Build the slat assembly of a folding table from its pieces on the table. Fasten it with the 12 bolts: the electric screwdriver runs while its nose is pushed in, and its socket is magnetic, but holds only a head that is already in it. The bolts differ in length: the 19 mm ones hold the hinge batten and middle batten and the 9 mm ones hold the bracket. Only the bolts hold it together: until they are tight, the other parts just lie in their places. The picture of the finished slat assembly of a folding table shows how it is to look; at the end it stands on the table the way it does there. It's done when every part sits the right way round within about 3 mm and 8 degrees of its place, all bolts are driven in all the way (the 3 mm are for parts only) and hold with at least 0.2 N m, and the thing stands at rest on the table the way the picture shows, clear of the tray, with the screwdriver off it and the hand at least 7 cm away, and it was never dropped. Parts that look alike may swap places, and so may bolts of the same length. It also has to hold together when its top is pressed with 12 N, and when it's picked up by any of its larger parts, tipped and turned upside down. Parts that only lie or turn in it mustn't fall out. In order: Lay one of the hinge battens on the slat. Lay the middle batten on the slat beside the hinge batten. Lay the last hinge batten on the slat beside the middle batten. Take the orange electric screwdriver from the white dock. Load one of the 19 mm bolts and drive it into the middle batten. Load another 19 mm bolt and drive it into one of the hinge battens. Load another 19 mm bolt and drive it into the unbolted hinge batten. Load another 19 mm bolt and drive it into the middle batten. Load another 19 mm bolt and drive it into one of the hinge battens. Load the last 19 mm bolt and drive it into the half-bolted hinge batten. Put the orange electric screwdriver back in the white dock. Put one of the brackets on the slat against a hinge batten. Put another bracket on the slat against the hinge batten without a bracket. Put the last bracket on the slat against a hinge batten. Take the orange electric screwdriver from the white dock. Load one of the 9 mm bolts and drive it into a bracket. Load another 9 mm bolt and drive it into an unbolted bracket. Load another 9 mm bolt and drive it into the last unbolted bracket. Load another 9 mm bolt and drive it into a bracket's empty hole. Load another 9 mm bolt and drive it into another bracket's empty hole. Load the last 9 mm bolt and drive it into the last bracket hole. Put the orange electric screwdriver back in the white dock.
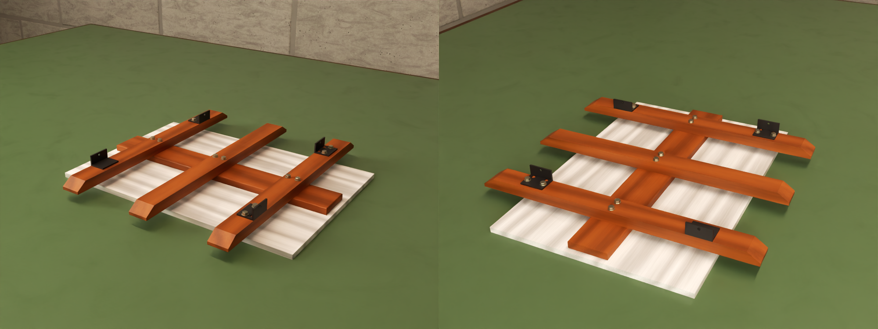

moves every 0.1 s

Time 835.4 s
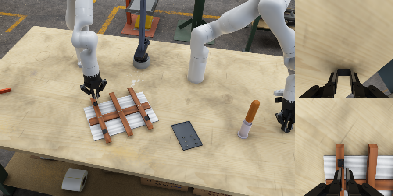C545 R436732484500600502593499536008e435590532 L662748447506594466597502525026e612609477

L500490500
L500488500
L500486499
L500489499
L500492499
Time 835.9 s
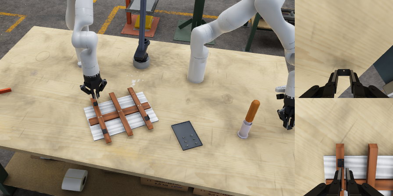C545 R436732484500600502593499536008e435590532 L662742447507594466597502525026e608606478

L500495500
L501497500
hold
hold
hold
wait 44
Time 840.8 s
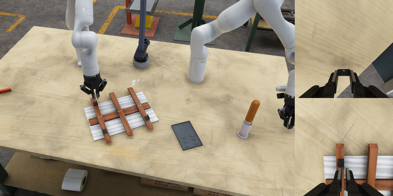C545 R436732484500600502593499536008e435590532 L663741447506594466597502525026e608605478

R501498500500497500500 L499497500501503500500
R501495500500493499500 L497492500502507500500
R502491499500488497500 L495483501503513500500
R503488499500482495500 L492478503505519500500
R504485500499478495500 L490474504506523501500
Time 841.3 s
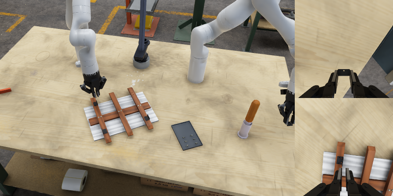C545 R437729483503600502585496552008e430588533 L661734448501595469600501507026e605603480

R505485501499476495500 L487473504506525501500
R507485500499476494500e475493505 L485474505505525501500
R507485500498476494500 L482475506504525502500
R507484500497475494500 L479477507504526503500
R508485501497475494500 L479477507503526503500
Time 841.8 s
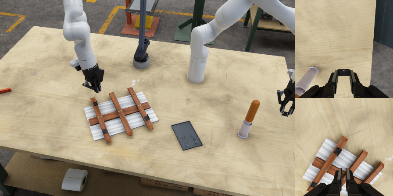C545 R440720484512599502552492585008e419585537 L653720451487597480592504461026e601598485

R509485501497476494500e477497503 L477479507503527504500
R510486501496476493500e472498501 L475479507502527505500
R510485500495475493500e472498501 L474480508501527505500
R509485500495475493500e473500501 L473481508500527506500
R510486500494475493500e473501500 L472482508500527506500
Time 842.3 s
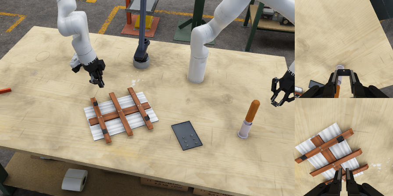C545 R445712484523597502508496600008e406583538 L640709454473596493561512422026e599594490

R511487501494475493500e473502499 L471482509499526507500
R511486501494476493500 L471482508498526508500
R511486500493476493500e483501501 L472485508497525508500
R511487500492476493500 L471486508497525509500
R512487501492477493500 L471485509496525509500
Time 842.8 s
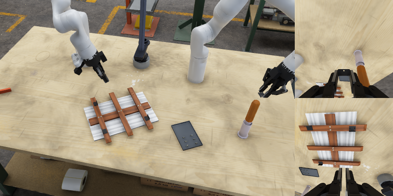C545 R451705484533594502462511592008e395584539 L626701458460592506516513402026e597591494

R512487501491477493500 L471485509495525510500
R513487501490476493500 L471485509495525510500
R512488501490476493505 L470486509494524511500
R512488501490477492500 L469487509494524512500
R513488500489478492500e482505496 L470488510493523512500
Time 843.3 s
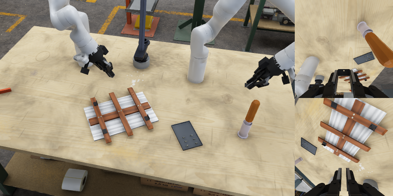C545 R457698485543590502432530567011e389585540 L611694462450585516473503404026e597590497

R513487500488478493496 L470488510492523513500
R513487501488477493500 L470487510492522513500
R513488501488478492500 L469488509492522514500
R513489500487478492500 L469489508491521515500
R514488500486478492500 L470490509490520515500
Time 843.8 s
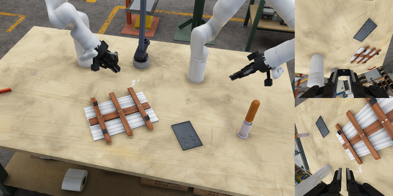C545 R465691485555584503418553520010e381587538 L593687467439574529435475428026e597589499

R514488500486479492500 L470490510490520516500
R514488500486480492500 L469489509489519516500
R514489500485480492500 L469490509489518516500
R514489501484480492500 L469490510488518517500
R514489501484480492500 L469491509488517518500
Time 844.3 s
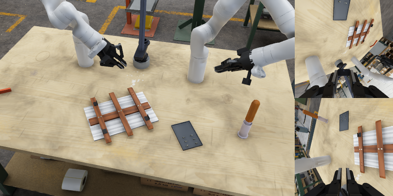C545 R473684485565576503427563472010e372592533 L576682472431562538427442463026e598589499

R514489501484481492500e480515486 L469492509488516518500
R514489501483482492500 L469492510488515518500
R515490502483482492500 L469491510487515519500
R516490502483482492500 L469492510487514519500
R515490501482482492500 L469493509487513519500
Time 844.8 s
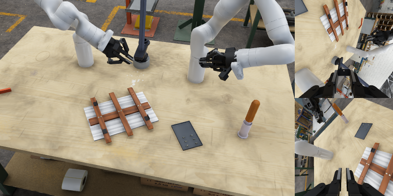C545 R481679486574568505453556431010e363600526 L558677477425547547446416499026e599590498

R515490501481483492500 L469494510486512520500
R515491501481483492500 L469495510486511521500
R516492501481484492500 L469497510486510521500
R517492501481484492500 L469498509486510521500
R517493502480484492500 L469500509486509521500
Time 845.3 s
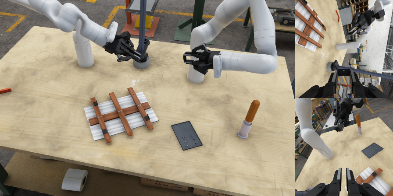C545 R488674487580559506483533407010e358610516 L542675481421532553481406528026e603594493

R516493501479485492500 L470504509486507521500
R517494501479486491500 L473508508486506521500
R517494502479486491500 L477510507487505520500
R516496501479487492500 L482510506490504516500
R517497501479487492500 L488507504493503511500
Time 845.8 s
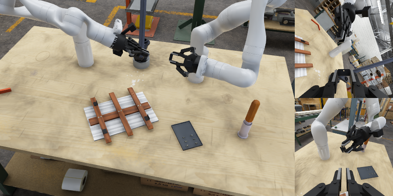C545 R498671487587549508515490402010e356622506 L527678486420514558523418552026e609604481

R518499502479488492500 L493504502496501506500
R518501502480489492500 L497502500498500502500
R518503503484491494500
R516505501489494495500
R514505502493497497500
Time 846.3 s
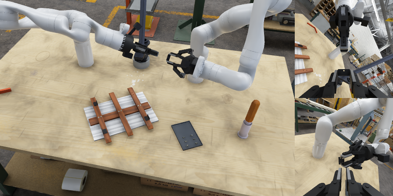C545 R507672488591541511529457415010e359633496 L525679487420512559528421555026e610606479

R510504501
R506502502
hold
hold
hold
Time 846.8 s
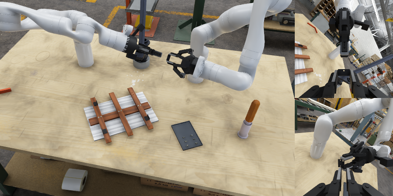C545 R510673489591540510529455416010e361633495 L525679487420512559528421555026e610606479

hold
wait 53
R502501500
R504502500500499500500
R508504500
R512506500500499500500
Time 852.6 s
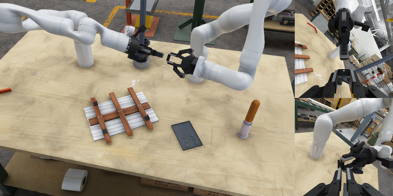C545 R512674489591540511530455416010e363634493 L525679487420512559528421555026e610606479

R515507501
R515507501
R512506501500500500500
R509504501
R506503500
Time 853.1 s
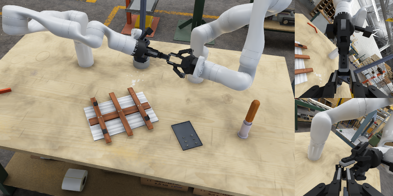C545 R519678489591540512531455416010e370634490 L525679487420512559528421555026e610606479

hold
R501501500
hold
R500500500500500500490
hold
hold
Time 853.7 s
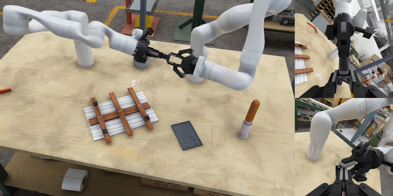C545 R520678489591540511531455416001e371634489 L525679487420512559528421555026e610606479

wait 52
L500500501500500500514
L500500501500500500512
hold
L500500500
hold
hold
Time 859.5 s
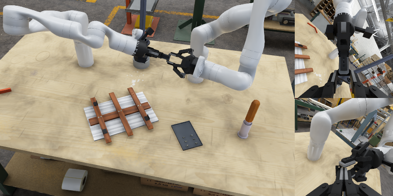C545 R520678489591540511530455416000e371634489 L525679487420512559528421555037e610606479

hold
hold
hold
L502500498
L506499495
L514498490
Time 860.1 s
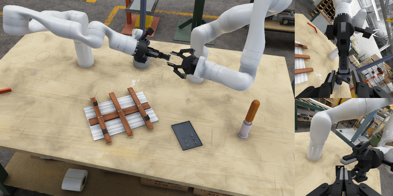C545 R520678489591540511530455416000e371634489 L527679486420512559528421555038e611606479

L521498485
L528497480502498498500
L532495478505496496500
R498500500 L534495480509493493500
R494499500501500501500 L532496483512490491500
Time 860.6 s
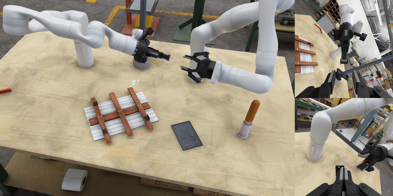C545 R520678489591540511531455416000e371634490 L542677476417513554520416550038e616607482

R488501500504503504500 L530497486515487489500
R484503501508505507500 L529498488517485488500
R480508503512507511500 L530500490518484488500
R477513503515510514500 L531502492518484489500
R478517504516512515500 L531504493519484491500
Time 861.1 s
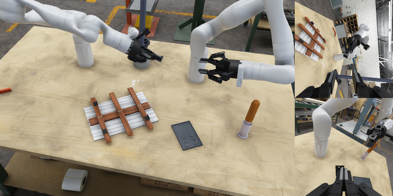C545 R510681490585552510526475407000e368622498 L559677470408518534489403523038e618602491

R479519506516513516500 L531505493519484492500
R480520506516514516500 L530506494519484493500
R480522506515515516500 L530507494519484494500
R481523506514516517500 L531508494519483495500
R482523507513517517500 L532509495519483496512
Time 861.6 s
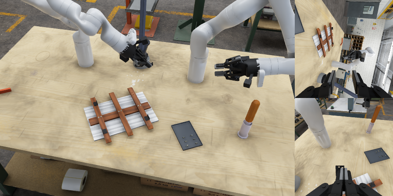C545 R500692493569572507501508400000e377604511 L576681467403522512476405482038e622602496

R482523506512517516500 L532510495520483497500
R482524506511518516500 L530510495520483498500
R482524506510519516500 L530511495519483499500
R483524506509520516500 L529511496519483500500
R484524505508520515500 L529512495519482501500
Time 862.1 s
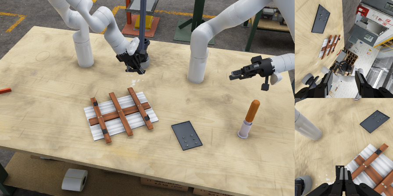C545 R491705497547588504463524410000e395592522 L593687465404525489486420442050e627604499

R485523505506520515500 L528512494518482502500
R486523505505520515500e542489517 L528513495518483503500
R486524505504520514500e546491519 L528513495518483504500e513509505
R487524505503521514500e547494517 L527515495517483505500e517509512
R488524505502521514500e548498515 L527515495517482506500
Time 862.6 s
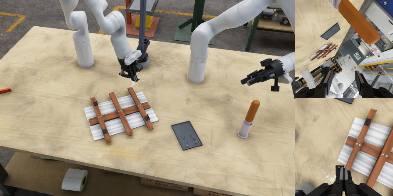C545 R483718499524597501427518435000e416588529 L608694463409526467513444418050e634609502

R490526504501520514500e550502513 L526516494517482507500
R492527503500520514500e551506511 L525517492516482508500
R494527502499516512500 L523519490516481509500
R495527501499511508500 L520521489516481510500
R497525501500506505500 L515522487515482511500
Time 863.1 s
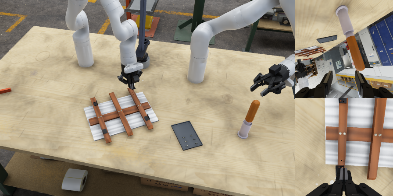C545 R479733500503600498408501462000e439592531 L621704459420526446549476416050e641615502

R499521502 L509523484513482511500
R501514501 L503521483511484510500
R500509500 L499517485509488508500
R500504500 L497511489506492505500
R500501500500501500500 L496506493
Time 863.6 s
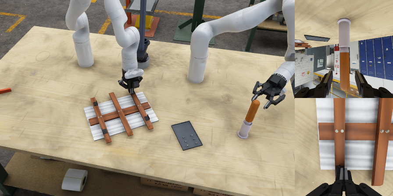C545 R479740500500600498407499463000e444595528 L622714452431525432570502429050e643621498

L497503496501499500500
hold
hold
hold
hold
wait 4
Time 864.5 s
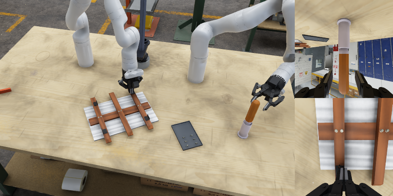C545 R479740500500600498407499464000e444595528 L622715451431526432571502429050e643621497

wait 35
R500501500
R500502500
R499503500
R499503500
R499504500
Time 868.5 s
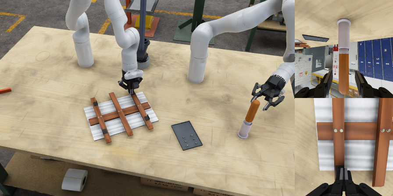C545 R479741500500600498407499464000e444596528 L622715451431526432571502429050e643621497

R500504500
R500503501
hold
R500501500
R500501500
R500501500
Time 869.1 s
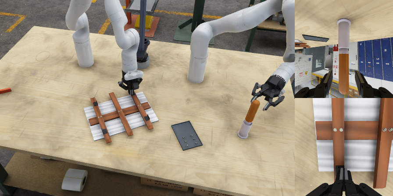C545 R479742501500600498407499464000e445596527 L622715451431526432571502429050e643621497

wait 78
R500501500500500500514
R500501500500500500503 L498501498
L495502495
R500499500 L490503490499500501500
R500496500 L487505486
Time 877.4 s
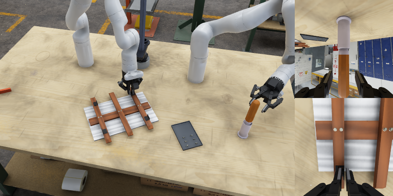C545 R479742501500600498407499464008e445596527 L619716448431525432571502429050e643621495

R500492500 L484507485
R500487500 L484506484
R500484500 L488505487500499500500
R500482500 L491503490
R500485499 L494502494
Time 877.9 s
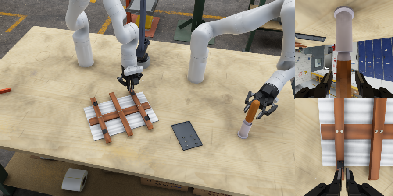C545 R479734501500600497407499464008e441593531 L612718441431524431571502430050e641623490

R500489499 L497501496
R500494500 L500500499
hold
hold
L500500500500500500460
L500500500500500500460
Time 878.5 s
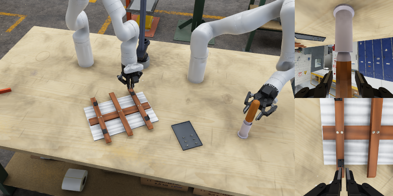C545 R479732500500600498407500464008e440591532 L611718440432524431571502430050e640623490

L500500500500500500460
L500500500500500500460
L500500500500500500490
L500500500500500500490
L500500500500500500490
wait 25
R500498500500499500500
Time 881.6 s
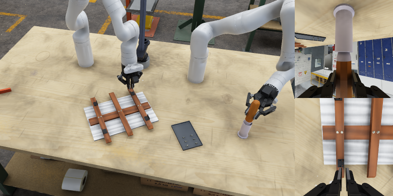C545 R479732501500600498407499464008e440591532 L611718440431524431571502430030e640623490

R500493499500498499500 L500498500
R500485497499496499500 L500495500
R499473494497493498500 L500487500
R500463491496491497500 L500479500
R499455488496489497500 L500472500
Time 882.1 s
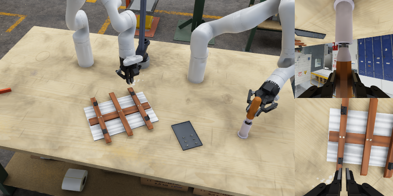C545 R478719498504600493412501453008e432587538 L611712440432524431571502430030e638619491

R500453487496487497500 L500466500
R499451484495487497500 L500463500
R499452483495487498540 L498462500499501500500
R499452482495487498540 L494463501499502499500
R499453481495487498540 L488464502500504497500
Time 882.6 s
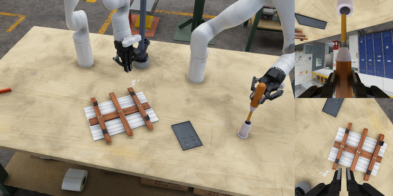C545 R478692489512598486426499433020e420581549 L610693441431525433570501429030e626604498

R499453479495488498540 L477468504500508496500
R500453479495488498500 L467474505500511495500
R500454476494487498500 L459483505500512494500
R501457473493487499500 L455489506501512494500
R503466471494488499500 L453494508501513494500
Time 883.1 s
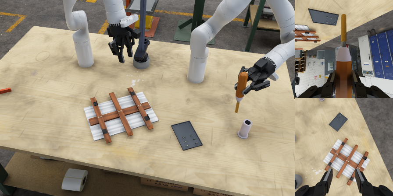C545 R478668477519596478444492418050e415579554 L590683444422534448554496416030e609592502

R505476471494488499500 L452496508500513494500
R505491474495491499500 L452499507500513494500
R506501480497494499500e506503490 L451501507500514495500
R504506488498497500500 L452502508500514495500
R503506495 L452503508500513495500
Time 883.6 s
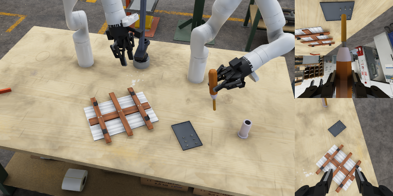C545 R480665466523594474454487412050e416580548 L564683447415542469530491405030e595586504

L453503508500513495500
R500502501500500500500 L453504508500513496500
L453504508500513496500
R500500500 L453505508500514497500
L454505508499514497500
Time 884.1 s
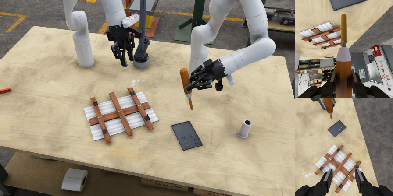C545 R480665466523594474454487412050e416580548 L539686451413548491505490401030e585584503

L454506507499513497500
L453506507500513497500
L453506507500514498500
L454507507500514499500
L454507507500514499500
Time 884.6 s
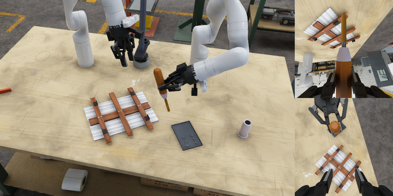C545 R480665466523594474454487412050e416580548 L513690454416552513478490403030e577586496

L453508507499514499500
L453508507499513499500
L457507506500512499500
L464505506500510500500
L475503504500507500500
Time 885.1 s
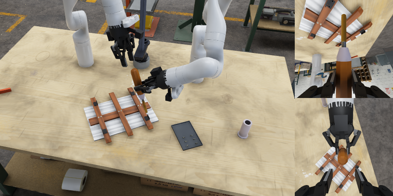C545 R480665466523594474454487412050e416580548 L491694458422553532457490410030e567591485

L485502502500504500500
L493500500
L498500501500501501500
hold
L501499499500500500500
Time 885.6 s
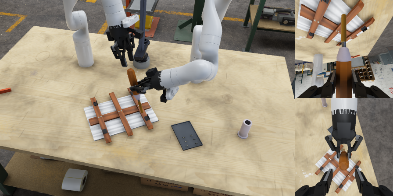C545 R480666466523594474454487412050e416580548 L488694458422553534454490412030e565593483

hold
hold
hold
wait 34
R500502500
R500504499
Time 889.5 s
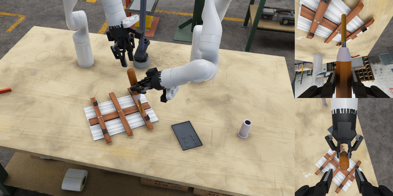C545 R480666466523594474454487412050e416580548 L488694458422553534454490412030e565593483

R501508498500499499500
R502511496
R502514496
R503515496
R503515497
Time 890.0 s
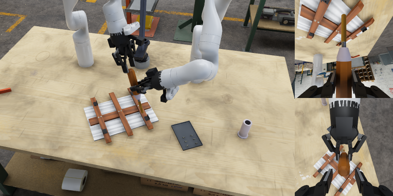C545 R481672465524594475455488412050e417581545 L488694458422553534454490412030e565593483

R503513496
R503513497499500500500
R503514497
R504513497
R503511497
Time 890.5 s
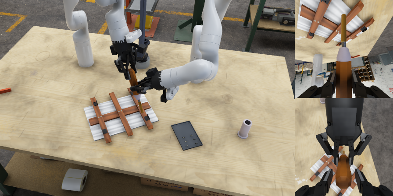C545 R483680463524594474455487412050e419583542 L488694458422553534454490412030e565593483

R502509498
R501507498
R501504499
R501502499
hold
